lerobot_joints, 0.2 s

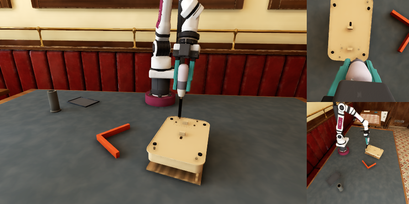R joints -18 9 122 -26 45 34, 345 76 182, 22 -8 -97, -31 -95 1, 33. Camera 898 12 334, -93 -5 -35, -6 100 1
{"j1.pos": -18.5, "j2.pos": 9.2, "j3.pos": 122.3, "j4.pos": -25.8, "j5.pos": 45.1, "j6.pos": 34.4, "grip.pos": 41}

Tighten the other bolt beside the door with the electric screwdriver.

{"j1.pos": -17.9, "j2.pos": 9.9, "j3.pos": 123.5, "j4.pos": -24.6, "j5.pos": 41.9, "j6.pos": 35.0, "grip.pos": 0}
